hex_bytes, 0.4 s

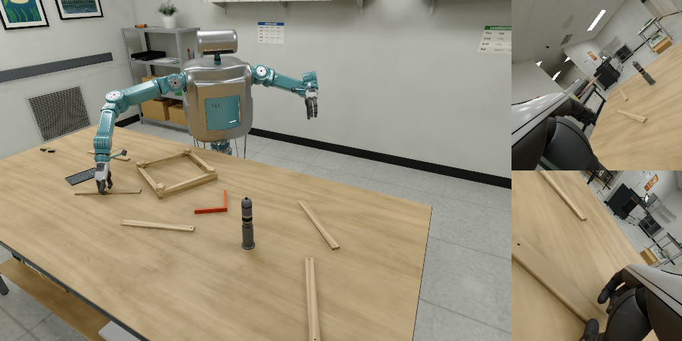R -681 755 1171, 0 100 0, 2 0 -100, 15, tips 17 27 105, 17 69 106, 6 44 70. L 252 499 1411, 1 91 -42, -1 42 91, 96, tips 15 12 123, 21 -106 124, 4 -106 125. Base. Camera 761, -1 49 87, 100 2 0

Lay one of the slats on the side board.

806805889800800800C217F57A38147EA854822800800851800800800800800800000800800800800800800800800800800800800
